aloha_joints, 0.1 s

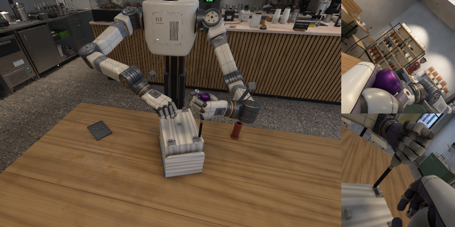R joints 68 20 -79 82 82 -35 -15, 594 108 270, 12 32 -94, 34 88 34, 3, tips 17 34 106, 18 61 107, 6 43 74, -9 40 66, -21 39 59. L joints 31 28 -9 71 125 -79 8, 567 182 376, -44 -89 11, -90 43 -10, 0, tips 36 -64 103, 19 -35 73, 5 -34 71, -9 -31 64, -21 -30 62. Torso joints 798. Base. Camera 1103 223 712, -77 -16 -62, -21 98 0
[0.541, 0.484, -0.149, 1.244, 2.186, -1.383, 0.145, 0.00, 0.036, -0.064, 0.103, 0.019, -0.035, 0.073, 0.005, -0.034, 0.071, -0.009, -0.031, 0.064, -0.021, -0.030, 0.062, 1.193, 0.342, -1.376, 1.436, 1.424, -0.606, -0.257, 0.04, 0.017, 0.034, 0.106, 0.018, 0.061, 0.107, 0.006, 0.043, 0.074, -0.009, 0.040, 0.066, -0.021, 0.039, 0.059, 0.798, 0.000, 0.000, 0.000]

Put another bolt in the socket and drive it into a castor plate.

[0.535, 0.484, -0.151, 1.257, 2.178, -1.376, 0.146, 0.00, 0.034, -0.074, 0.097, 0.021, -0.042, 0.055, 0.006, -0.045, 0.055, -0.011, -0.042, 0.055, -0.022, -0.039, 0.048, 1.193, 0.343, -1.376, 1.437, 1.423, -0.606, -0.256, 0.03, 0.017, 0.034, 0.106, 0.018, 0.061, 0.107, 0.006, 0.043, 0.074, -0.010, 0.039, 0.065, -0.021, 0.039, 0.059, 0.798, 0.000, 0.000, 0.000]
